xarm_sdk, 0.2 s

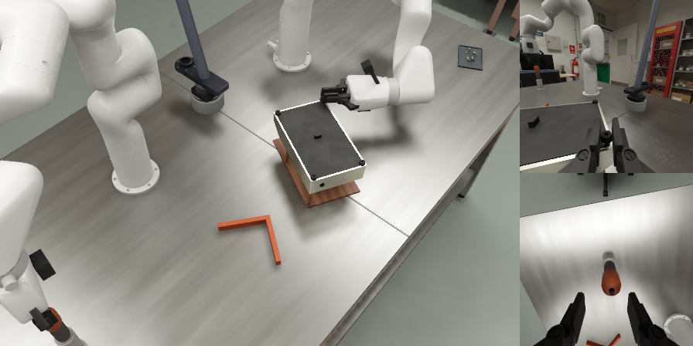R 340 -718 246, 0 0 -100, -99 16 0, 55. L 335 152 137, -66 -75 3, -75 66 0, 14. Camera 857 -725 1065, -41 46 -79, 75 67 0
right.set_servo_cartesian([339.6, -717.8, 245.6, -179.8, 0.2, -99.4])
right.set_gripper_position(527)
left.set_servo_cartesian([335.2, 152.3, 136.7, 2.9, -88.1, 45.6])
left.set_gripper_position(138)

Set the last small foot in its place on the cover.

right.set_servo_cartesian([339.6, -717.8, 245.7, -179.8, 0.2, -99.4])
left.set_servo_cartesian([335.2, 152.3, 132.7, 5.4, -88.2, 43.2])
left.set_gripper_position(79)
